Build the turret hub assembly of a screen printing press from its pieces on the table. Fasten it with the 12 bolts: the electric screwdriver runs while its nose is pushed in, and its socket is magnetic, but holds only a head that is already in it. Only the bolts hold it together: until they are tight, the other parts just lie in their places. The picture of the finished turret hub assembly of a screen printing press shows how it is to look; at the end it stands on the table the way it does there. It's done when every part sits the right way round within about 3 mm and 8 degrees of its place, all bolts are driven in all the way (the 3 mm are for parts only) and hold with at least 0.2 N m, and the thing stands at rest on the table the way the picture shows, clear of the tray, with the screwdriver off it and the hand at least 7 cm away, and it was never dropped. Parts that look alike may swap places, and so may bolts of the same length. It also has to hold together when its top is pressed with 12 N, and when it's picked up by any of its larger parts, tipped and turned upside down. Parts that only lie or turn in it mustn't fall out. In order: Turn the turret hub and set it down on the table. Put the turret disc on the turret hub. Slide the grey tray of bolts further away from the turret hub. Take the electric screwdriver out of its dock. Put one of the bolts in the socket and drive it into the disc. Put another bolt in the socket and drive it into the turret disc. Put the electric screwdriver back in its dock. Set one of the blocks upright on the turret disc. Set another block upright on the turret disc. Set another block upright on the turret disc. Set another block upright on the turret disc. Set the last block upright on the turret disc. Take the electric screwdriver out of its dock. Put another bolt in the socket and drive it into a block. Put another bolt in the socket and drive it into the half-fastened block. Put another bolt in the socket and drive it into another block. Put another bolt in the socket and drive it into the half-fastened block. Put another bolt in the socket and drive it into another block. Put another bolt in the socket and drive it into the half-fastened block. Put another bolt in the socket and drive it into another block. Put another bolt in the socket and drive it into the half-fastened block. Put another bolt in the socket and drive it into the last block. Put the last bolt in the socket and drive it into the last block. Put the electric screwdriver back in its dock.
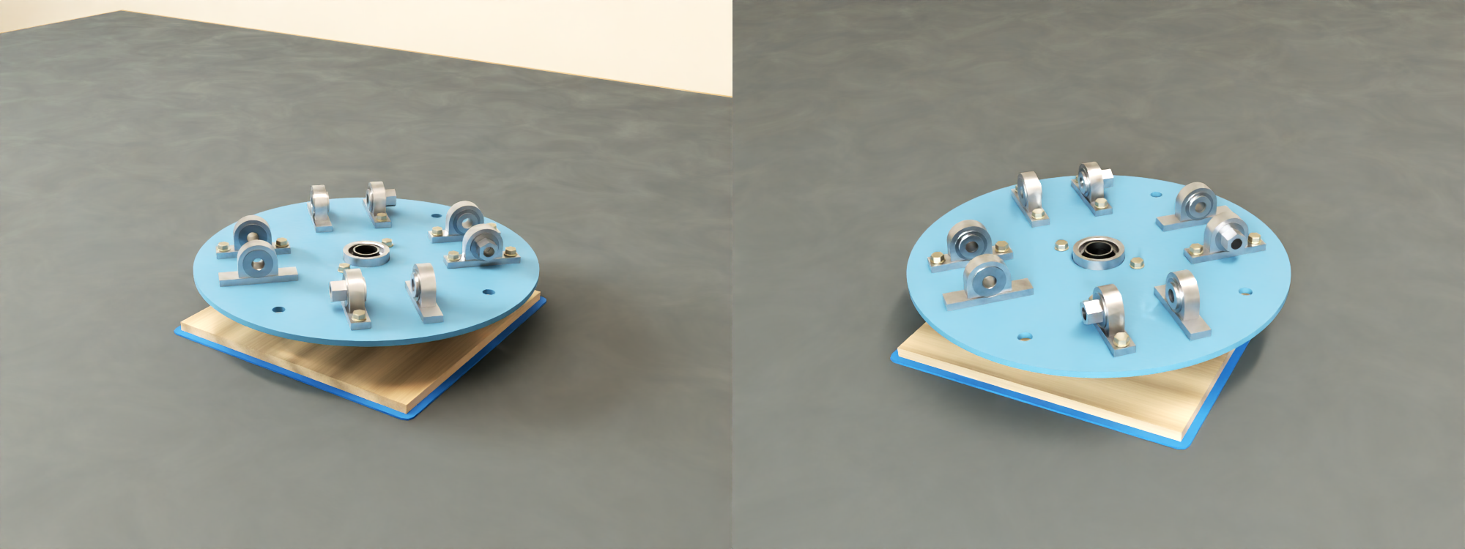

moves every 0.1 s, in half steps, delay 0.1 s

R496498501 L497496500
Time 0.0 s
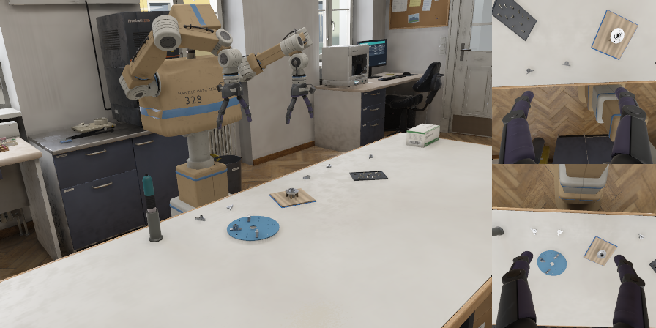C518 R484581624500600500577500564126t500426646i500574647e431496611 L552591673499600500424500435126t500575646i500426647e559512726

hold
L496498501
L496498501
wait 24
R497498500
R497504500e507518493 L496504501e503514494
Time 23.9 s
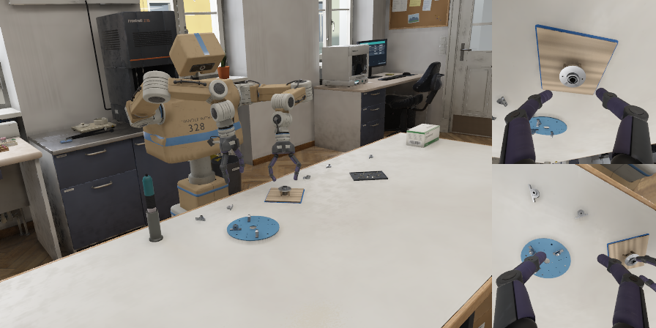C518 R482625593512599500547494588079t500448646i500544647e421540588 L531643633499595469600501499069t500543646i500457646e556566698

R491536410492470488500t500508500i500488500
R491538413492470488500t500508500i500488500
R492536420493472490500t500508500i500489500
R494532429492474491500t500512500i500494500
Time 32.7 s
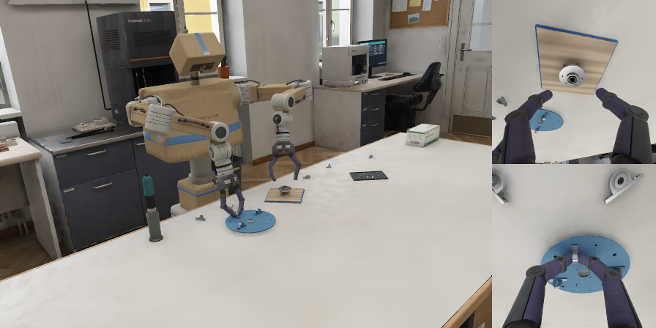C518 R480657582516597480579499561002t500493646i500511646e423565582 L531643632499595469600501499069t500543646i500457646e556566698

R498494515500512500500
hold
R499496501500502500500
hold
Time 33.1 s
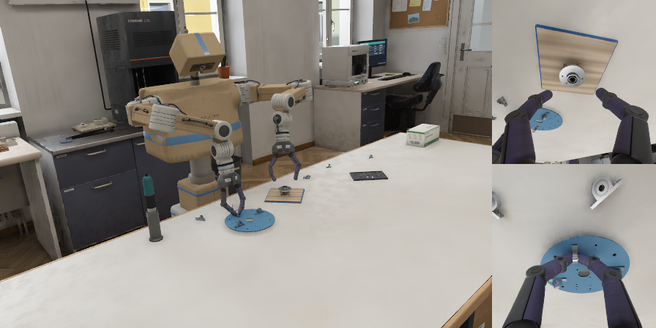C518 R480657585515597479583499555002t500492646i500511646e426565584 L531643632499595469600501499069t500543646i500457646e556566698

hold
R499498501t500524485i500462475
Rt500512494i500481491
Rt500499500i500500501
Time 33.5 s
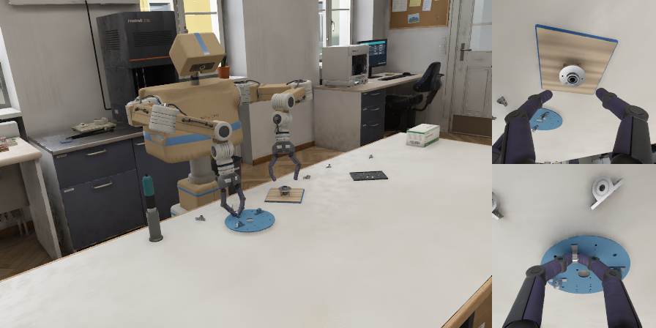C518 R480657585515597479584499555004t500492646i500512646e426565584 L531643633499595469600501499069t500543646i500457646e556566698

Rt500498500i500502500
Rt500496500i500504500
Rt500487499i500511499
Rt500487499i500512499
Rt500492500i500506500
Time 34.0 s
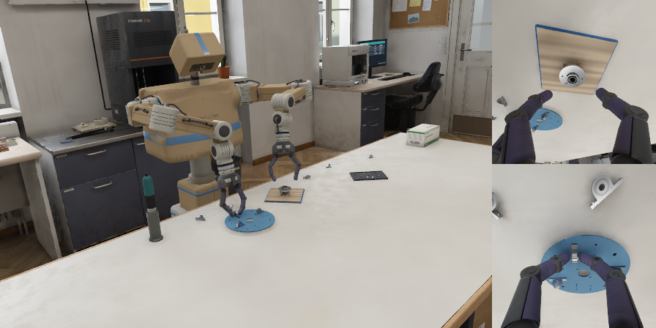C518 R480657585515597479584499555020t500482646i500519646e426565584 L531643632499595469600501499069t500543646i500457646e556566698

hold
hold
Ri500499500
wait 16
R499494501
R499480501
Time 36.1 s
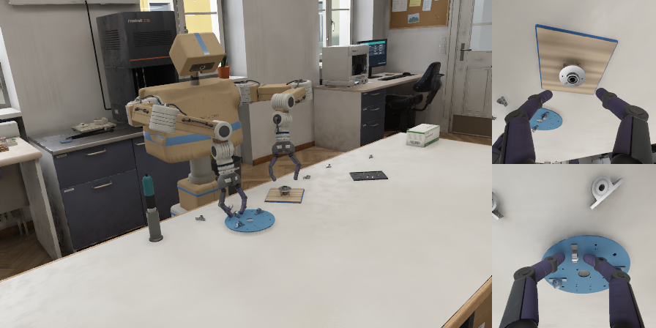C518 R480657585515597479584499555029t500477646i500522647e426565584 L531643632499595469600501499069t500543646i500457646e556566698

R497462503
R497452503e497466503
R496450501e497458506
R497456500e500458508
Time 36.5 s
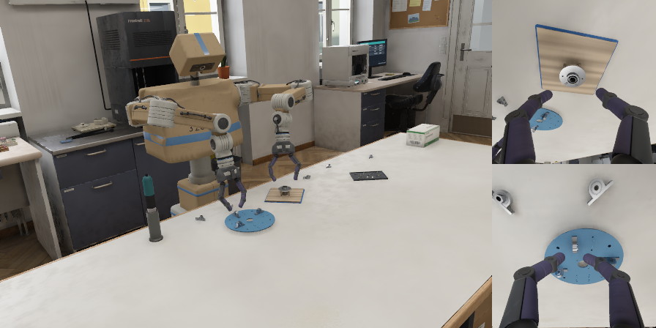C518 R480650585515596479584499555029t500477646i500522647e425561584 L531643632499595469600501499069t500543646i500457646e556566698

R499462499
R500472500
R499482501
R499490501
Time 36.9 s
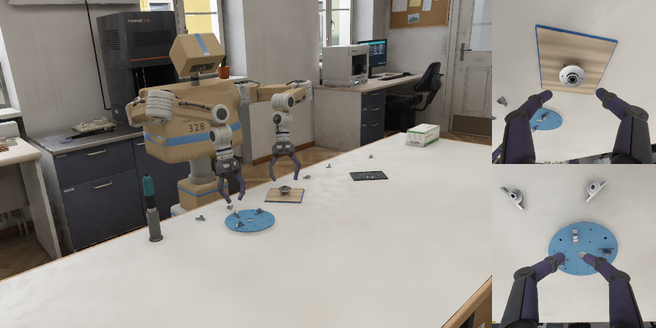C518 R480643585515597479584499555029t500477646i500522647e424554585 L531643633499595469600501499069t500543646i500457646e556566698

hold
hold
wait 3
B500497500
B501487500
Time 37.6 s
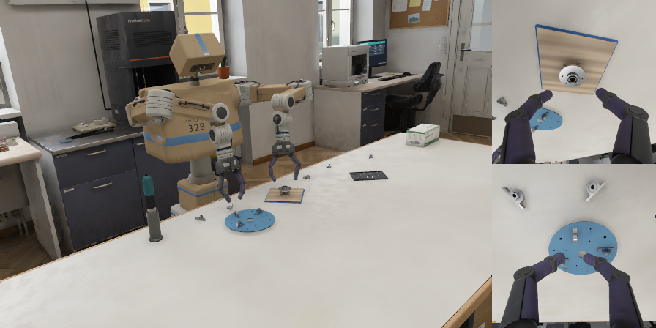C518 R480642585515597479584499555029t500477646i500522647e424553585 L531643632499595469600501499069t500543646i500457646e556566698

B503473500
B504459500
B504450499
B504448499
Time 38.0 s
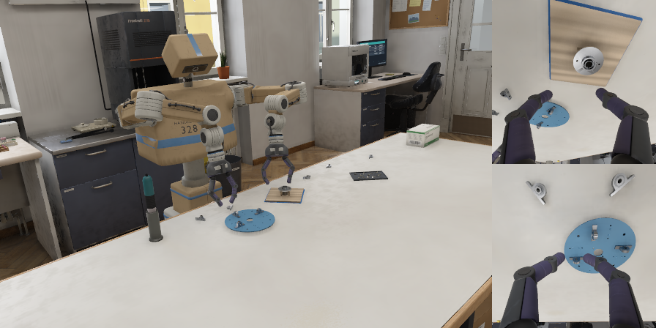C518 R471642575515597479584499555029t500477646i500522647e416553577 L521643623499595469600501499069t500543646i500457646e548566690

B504452499
B504462499
B503475500
hold
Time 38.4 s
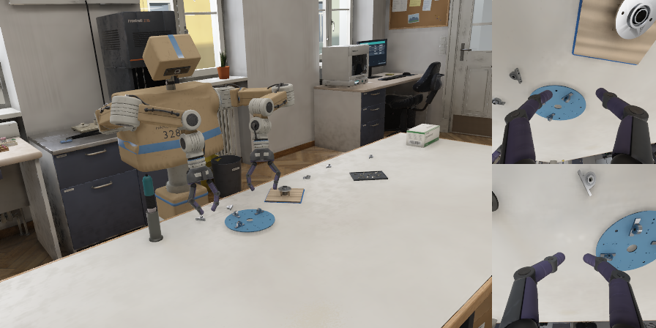C518 R457643561515597479584499554029t500477646i500522647e402553563 L508642609499595469600501499069t500543646i500457646e535566676

hold
hold
hold
hold
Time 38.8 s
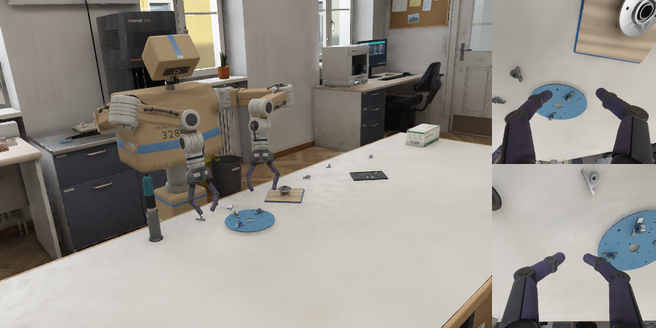C518 R457642561515597479584499554029t500477646i500522647e401553561 L508643609499595469600501499069t500543646i500457646e533566674

hold
hold
hold
hold
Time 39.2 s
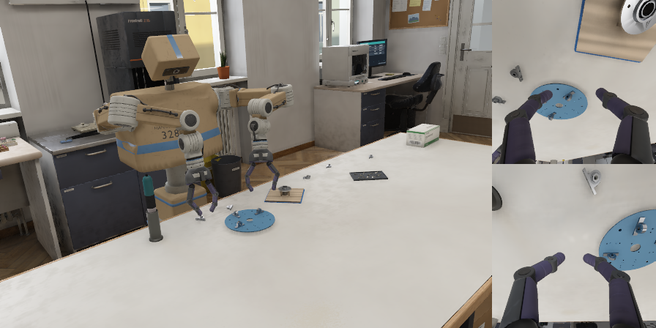C518 R457642561515597479584499554029t500477646i500522647e401553561 L507643608499595469600501499069t500543646i500457646e533566674

hold
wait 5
R499496501500496500500 L499494501500502500500t500493500i500507500
R506496500503480500500 L499484496499512501500t500488500i500512500
R516494499506460497500 L499478487496526504500t500488500i500512500
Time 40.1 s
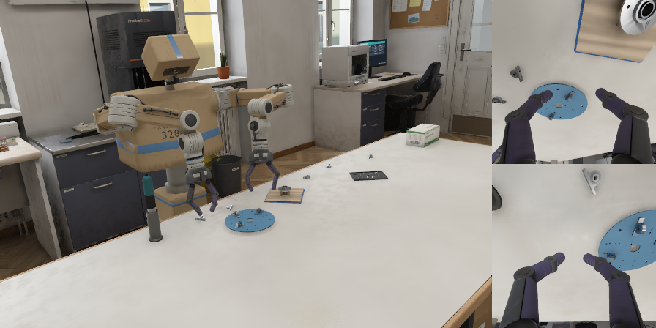C518 R457642561515597479583499555029t500477646i500522647e401553561 L507642609499595469600501499066t500541646i500459646e533566674

R523492498509442495500 L501482477491546508500t500489500i500512500
R526490495509430495500 L505490470488562511500
R529492493507424490500 L508494468484568512500i500505499
R531492493506420486500e485504492 L510494466478568512500t500493498i500510497
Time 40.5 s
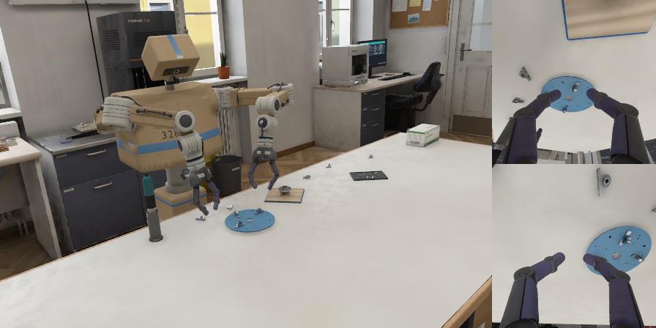C518 R462641560523597492555494583028t500478646i500522647e396553558 L508639603483593467594505467038t500527646i500473646e535566676

R530492494505422482500 L508492471477560510500t500490497i500515496
R531492496502422479500 L505496476478550509500t500491498
R531492496500424476500 L495514480484534504500t500493499i500509498
R531492496498426472500 L489532483490518501500t500505503i500492504
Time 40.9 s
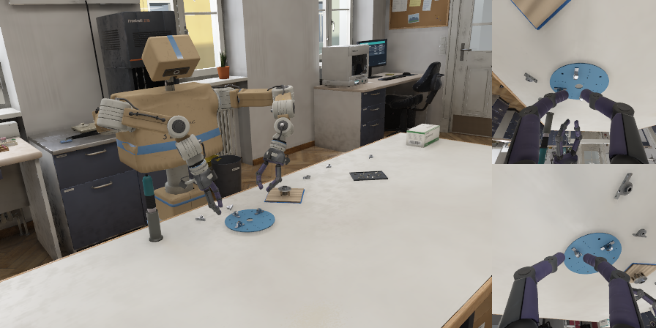C518 R470640559533593513498487599028t500478646i500522647e394555557 L510638596460585465570503429015t500518643i500486643e534568675

R528494495498434472500 L486536488496508501500i500490504
R526498498497442473500 L489532494
R523512504495456477500 L489522497
R519528509498470483500 L493514498
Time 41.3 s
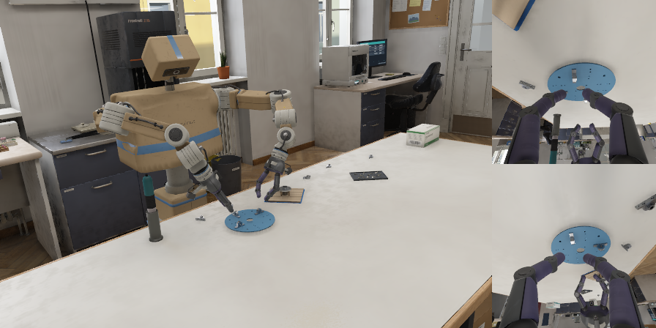C518 R477639559540586530449494586028t500478646i500522647e396558557 L507646593456583466563501422026t500522646i500479646e531572671

R517534512499486490500
R512532510
R507524510
R502516509500500500500
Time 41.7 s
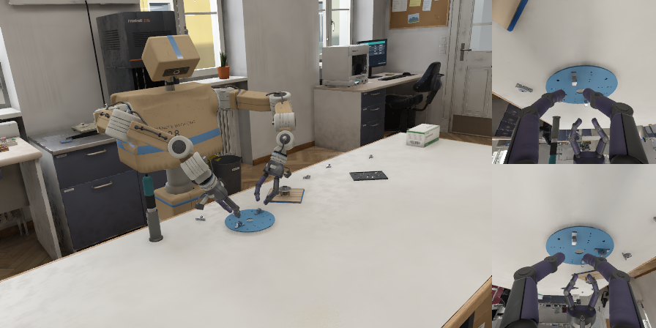C518 R481646561542583535437499578028t500478646i500522647e399564558 L507648592457583466563501422028t500522646i500478646e531574670

R501506504
hold
R497498503
hold
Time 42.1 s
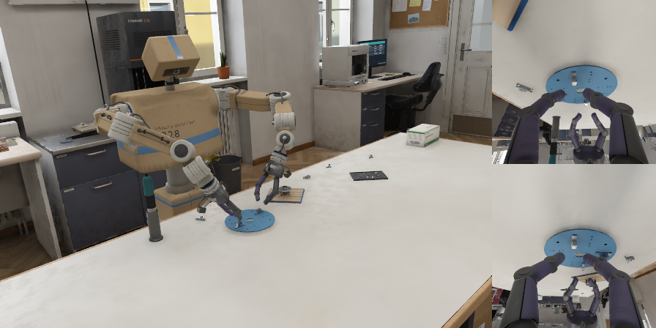C518 R482649561542583535437499578028t500478646i500522647e401566559 L507648592457583466563501423028t500522646i500478646e531574670

hold
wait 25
R500504503i500499500 L494504500
R503516506 L492516497
R504524507499500501500 L490524495
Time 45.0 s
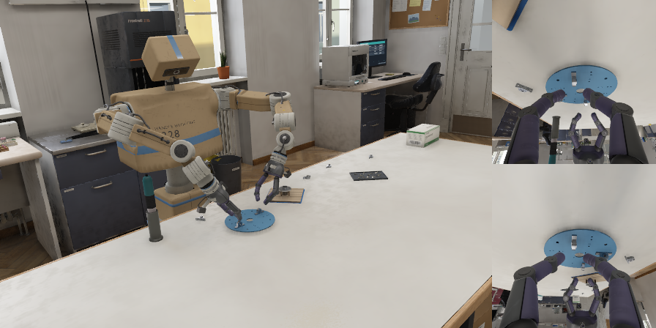C518 R482649562542583535437499578028t500478646i500522647e401567559 L507648592457583465563501423028t500522646i500478646e531574670

R504524507 L492524494
R505522506 L492522494
R505516506 L490516495
R504510507 L492510497
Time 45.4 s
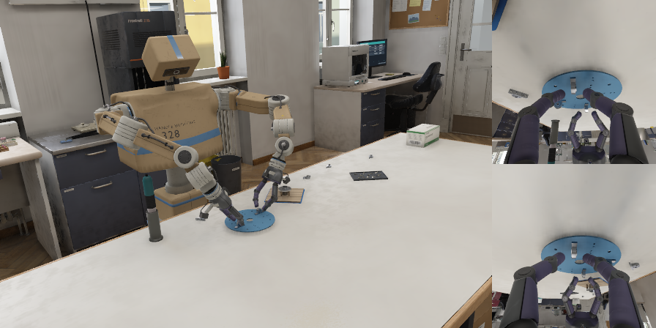C518 R483655563542584535437499578028t500478646i500521646e403570560 L505654590456583466563501422028t500522646i500478646e529577668

R503508506 L493508498499500499500
R501504504 L494504500
L496500501
hold
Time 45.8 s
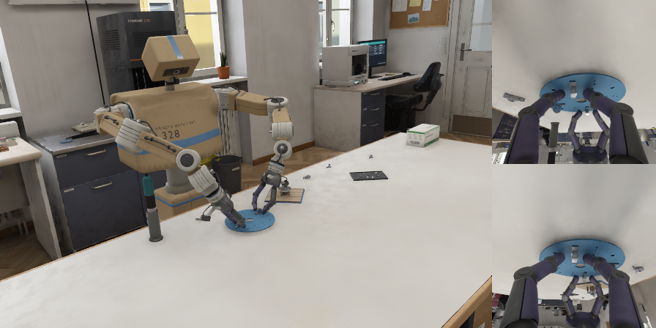C518 R485657563542584535437499578028t500478646i500521646e405572561 L504657589457583465563500422028t500522646i500478646e528579667

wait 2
Rt500501500i500499500 Lt500498500i500501500
Rt500504500i500495500 Lt500494500i500505500
Rt500504500
Rt500504500i500495500 Lt500494500i500505500
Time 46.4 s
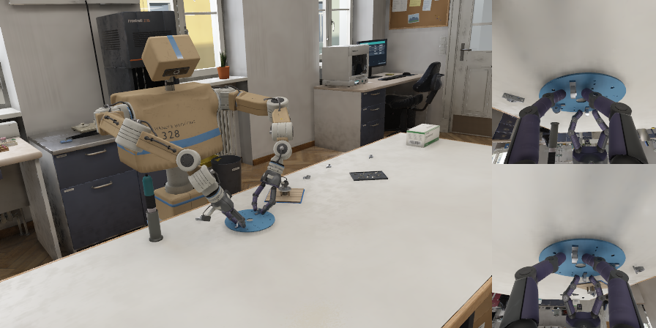C518 R485657563542584535437499578023t500480646i500519647e405572561 L504657589457583465563500422022t500519646i500481646e528579667

Rt500504500i500495500 Lt500494500i500505500
Rt500504500i500495500 Lt500494500i500505500
Rt500504500i500495500 Lt500494500i500505500
Rt500504500i500495500 Lt500494500i500505500
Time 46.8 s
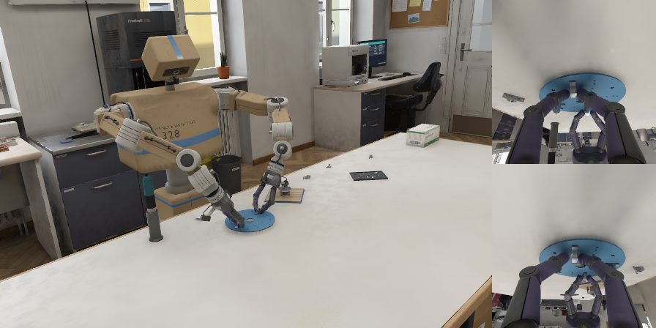C518 R485657563542584535437499578012t500485646i500514647e405572561 L504657589457583465563500422009t500512646i500486647e528579667

Rt500504500i500499500 Lt500500499i500505500
Rt500504500 Lt500492496i500510495
Rt500504500i500501499 Lt500481490i500525486
R499498501t500505498i500490496 Lt500471483i500537475
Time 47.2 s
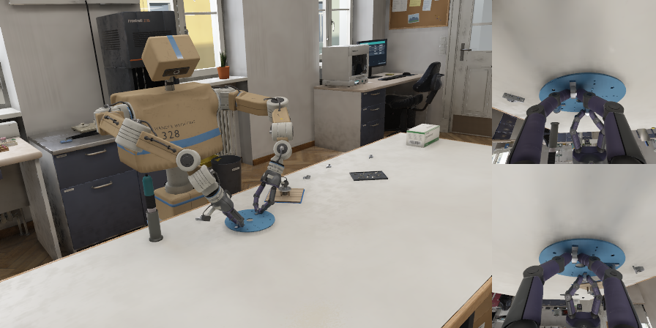C518 R485657563542584535437499578007t500489646i500513647e405572561 L504657589457583465563500422005t500510646i500489646e528579667

Rt500515492i500473486 Lt500471482i500538474
Rt500523485i500461475
Rt500525484i500459472 Li500538474
Ri500460473
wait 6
R496490501 L498490504
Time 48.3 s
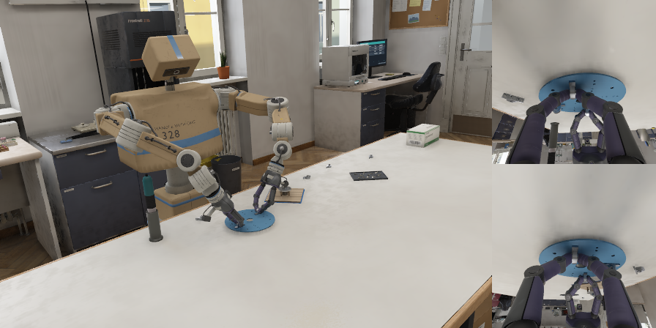C518 R485657563542584535437499578002t500492645i500511646e405572561 L504657589457583465563500422002t500508646i500489646e527579667

R496484501500502500500 L498484504500502500500
R497476503 L500476503i500539473
R494468503500504500500 L501468501500504500500
R491458505500510500500 L503458500500508500500
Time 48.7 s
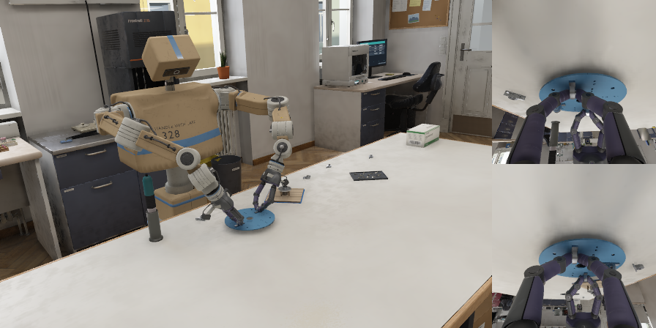C518 R485655564542584534437499578002t500492645i500510646e404571561 L504655589457583466562500422002t500508645i500489646e528578667

R490450507500512500500e479466489 L504450499500512500500
R490448507500512500500 L504448499500512500500e481462477
R490454507500510500500 L503454497500510500500
R496464504500508500500 L501466499500508500500
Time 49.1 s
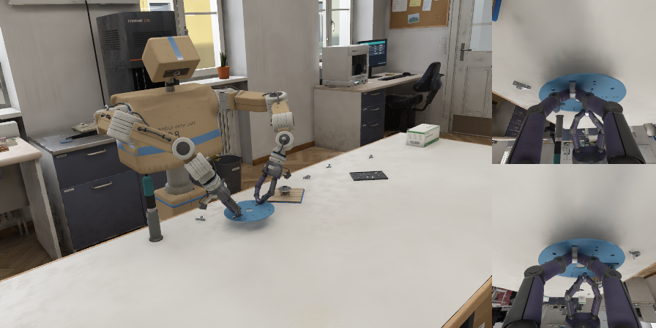C518 R484647564544584531444499583002t500492645i500510646e400564558 L505646588454583469556500417002t500508645i500489646e526571664

R496480504500506500500 L498482504500506500500
L500486503t500473483
L498492504500500500500
R497494503 L498496504
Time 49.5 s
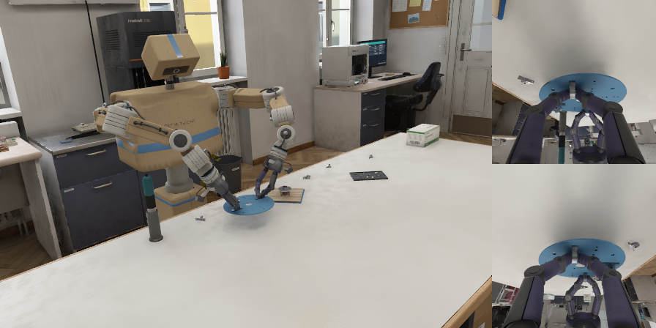C518 R483642565546584529448500585002t500492645i500510646e397560558 L505641587453583471553500415002t500508645i500489646e524567662

hold
hold
hold
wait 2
R499484501 L498486504
